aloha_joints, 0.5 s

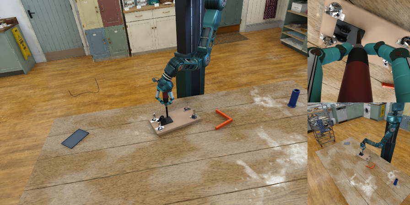R joints 83 17 95 -22 -77 -150, 92 -455 154, -2 -2 -100, 43 90 -3, 24, tips 0 -21 152, 16 9 151, -18 10 152. Torso joints 755. Base. Camera 897 -1123 870, -67 48 -56, 64 76 -11
[1.452, 0.304, 1.660, -0.376, -1.344, -2.612, 0.16, 0.000, -0.021, 0.152, 0.016, 0.009, 0.151, -0.018, 0.010, 0.152, 0.755, 0.000, 0.000, 0.000]

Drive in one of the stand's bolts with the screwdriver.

[1.451, 0.298, 1.642, -0.381, -1.324, -2.603, 0.06, 0.000, 0.001, 0.140, -0.008, -0.007, 0.134, 0.009, -0.006, 0.134, 0.755, 0.000, 0.000, 0.000]
